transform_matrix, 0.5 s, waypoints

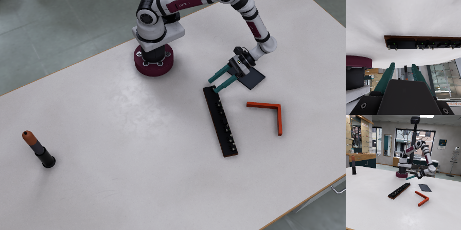R 285 116 82, -8 -84 -53, 97 -20 17, 47. Camera 888 -409 1184, -44 25 -86, 50 86 -1
matrix: 0.249 0.965 -0.078 0.285 0.498 -0.196 -0.845 0.116 -0.831 0.171 -0.530 0.082; gripper: 0.047

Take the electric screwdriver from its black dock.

matrix: 0.736 0.644 -0.211 0.348 0.319 -0.604 -0.730 0.004 -0.597 0.470 -0.650 0.145; gripper: 0.058
